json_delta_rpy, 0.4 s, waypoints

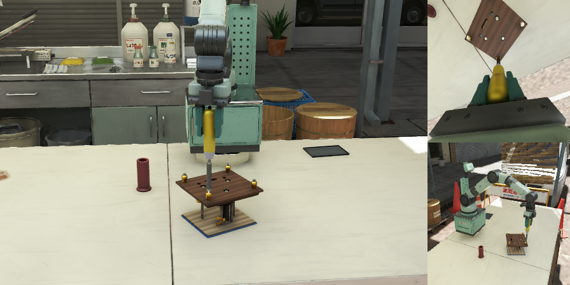R 585 -99 294, 1 -1 -100, 33 94 -1, 34. Camera 1838 -210 707, -94 9 -33, 9 100 1

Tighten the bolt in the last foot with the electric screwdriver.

{"arm": {"position": {"x": 0.1, "y": -0.1, "z": -5.0}, "grip": 0.00}}
